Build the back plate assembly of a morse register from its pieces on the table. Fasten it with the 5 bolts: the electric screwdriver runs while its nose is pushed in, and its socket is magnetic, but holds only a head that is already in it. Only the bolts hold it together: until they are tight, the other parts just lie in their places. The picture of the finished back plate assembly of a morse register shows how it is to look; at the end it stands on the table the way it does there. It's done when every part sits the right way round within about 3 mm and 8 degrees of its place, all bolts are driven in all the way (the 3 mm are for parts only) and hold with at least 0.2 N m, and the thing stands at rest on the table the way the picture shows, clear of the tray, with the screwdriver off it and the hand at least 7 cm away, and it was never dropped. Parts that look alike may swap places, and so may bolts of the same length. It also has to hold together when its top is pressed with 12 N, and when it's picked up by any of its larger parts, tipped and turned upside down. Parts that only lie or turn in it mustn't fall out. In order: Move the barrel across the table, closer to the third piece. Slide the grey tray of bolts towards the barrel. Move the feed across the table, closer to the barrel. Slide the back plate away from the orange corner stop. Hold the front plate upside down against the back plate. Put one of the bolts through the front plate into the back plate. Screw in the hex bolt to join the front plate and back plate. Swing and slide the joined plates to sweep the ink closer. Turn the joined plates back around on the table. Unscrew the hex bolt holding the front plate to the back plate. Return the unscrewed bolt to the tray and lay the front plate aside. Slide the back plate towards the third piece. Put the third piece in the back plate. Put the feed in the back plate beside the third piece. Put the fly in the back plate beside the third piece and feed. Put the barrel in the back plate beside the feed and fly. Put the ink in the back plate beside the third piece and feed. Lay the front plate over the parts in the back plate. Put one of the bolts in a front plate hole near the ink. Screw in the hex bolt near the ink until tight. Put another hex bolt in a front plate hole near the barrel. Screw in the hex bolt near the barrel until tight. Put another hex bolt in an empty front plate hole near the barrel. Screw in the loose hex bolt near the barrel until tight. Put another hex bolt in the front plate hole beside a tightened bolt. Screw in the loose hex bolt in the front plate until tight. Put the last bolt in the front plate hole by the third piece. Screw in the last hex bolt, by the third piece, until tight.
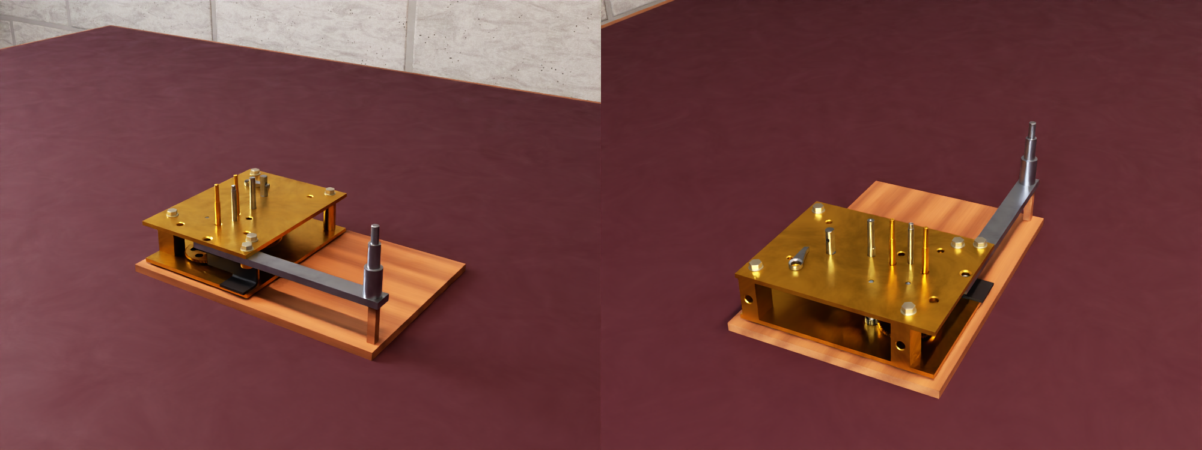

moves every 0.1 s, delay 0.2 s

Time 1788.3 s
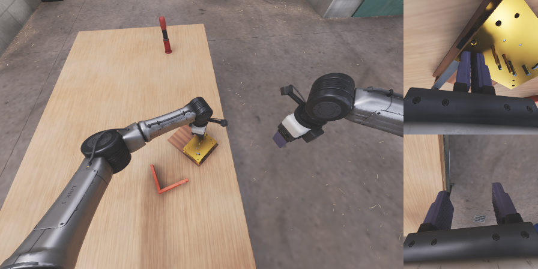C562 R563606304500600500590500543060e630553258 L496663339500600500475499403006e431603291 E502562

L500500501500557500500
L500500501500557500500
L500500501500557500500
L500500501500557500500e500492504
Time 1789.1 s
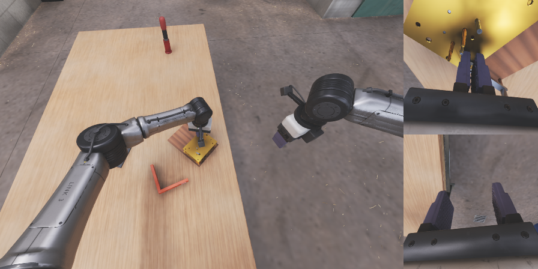C562 R563606304500600500590500543060e630553258 L496663338499600500403499523006e431597293 E502562

L500499501500558500500
L500499501500557500500
L500499501500557500500e500493502
L500500501501557500500
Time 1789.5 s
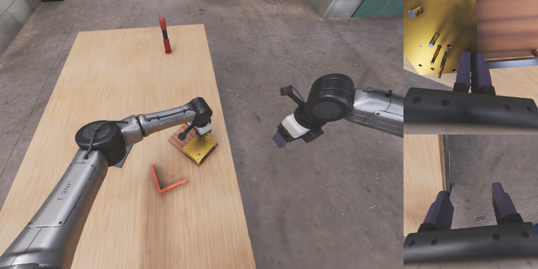C562 R563606304500600500590500543060e630553258 L496663338499600500454500589006e431595294 E502562

L500500501501555500506
L501500501500538500500
L501500501500516500500
hold
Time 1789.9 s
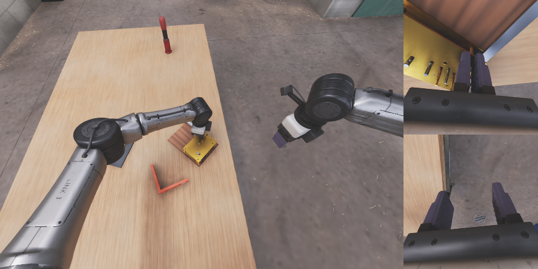C562 R563606304500600500590500543060e630553258 L496663338500600501534499594006e431593295 E502562

hold
hold
hold
hold
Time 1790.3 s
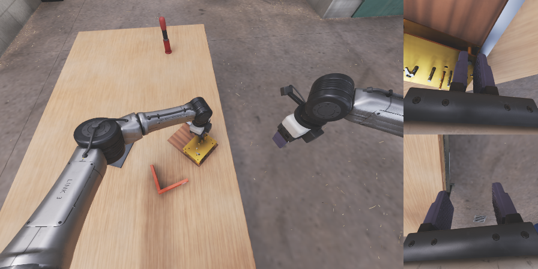C562 R563606304500600500590500543060e630553258 L496663338500600501547499588012e431593295 E502562

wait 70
L500500500500500500488
L499500500
hold
L499500500500499500500
hold
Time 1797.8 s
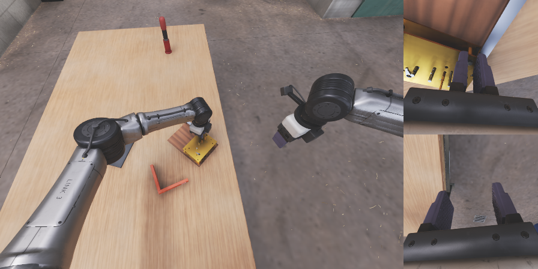C562 R563606304500600500590500543060e630553258 L495663338500600501547499588012e431593295 E502562

hold
hold
hold
hold
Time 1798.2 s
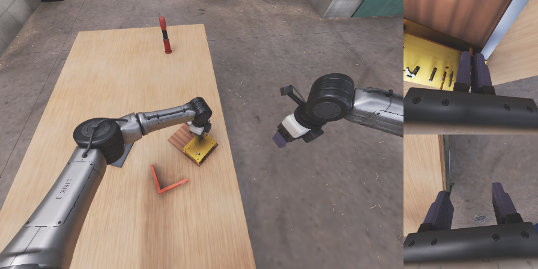C562 R563606304500600500590500543060e630553258 L495663338500600500546500589006e431593295 E502562

hold
hold
hold
hold
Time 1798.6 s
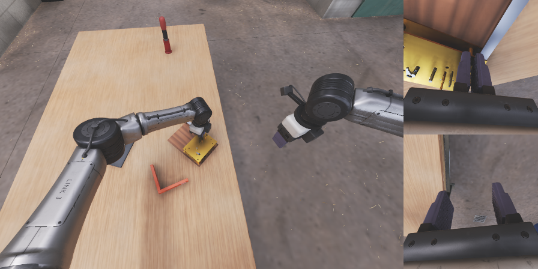C562 R563606304500600500590500543060e630553258 L495663338500600500546500589006e431593295 E502562

hold
hold
L501501500
L501504500
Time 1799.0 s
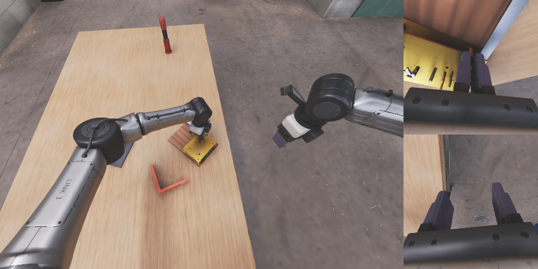C562 R563606304500600500590500543060e630553258 L495663338500600500546500589006e431593295 E502562

L501507500
L501510500
L500513500
L500515500
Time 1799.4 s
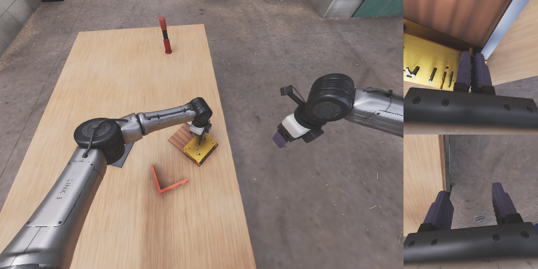C562 R563606304500600500590500543060e630553258 L495663338500600500546500589006e431593294 E502562

L500518500500504500500
L500519500500511500500
L500520500501516500500
L500520500501518500500
